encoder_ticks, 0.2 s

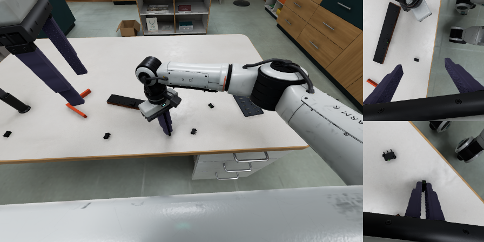R joints 78 -2 -92 70 -95 92 -145, 428 38 39, -14 -10 -99, -61 80 0, 9. L joints 103 49 -73 107 -72 112 -11, 400 222 314, 0 -1 -100, -97 -26 0, 96. Torso joints 330. Base. Camera 141 -3 527, 56 -3 -83, -5 -100 0
2932,2030,999,2841,962,3098,393,9,3225,2604,1218,3271,1231,3322,1919,96,330,0,0,2048

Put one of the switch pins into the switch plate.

2949,2041,1016,2863,977,3113,418,0,3251,2592,1152,3290,1254,3229,1943,56,331,0,0,2048
